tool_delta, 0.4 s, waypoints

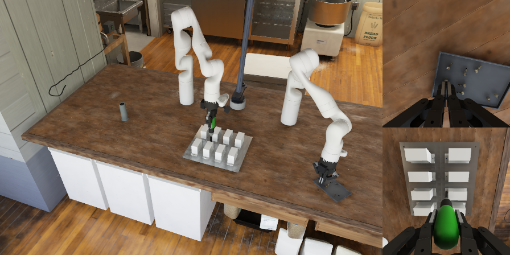R 74 997 1293, 0 100 1, -38 1 -92, 34. L 594 1162 1043, 0 100 0, 66 0 -75, 2. Camera 1190, -2 62 78, 100 3 0

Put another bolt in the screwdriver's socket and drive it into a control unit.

R500500498499500500490 L500499493500500500498
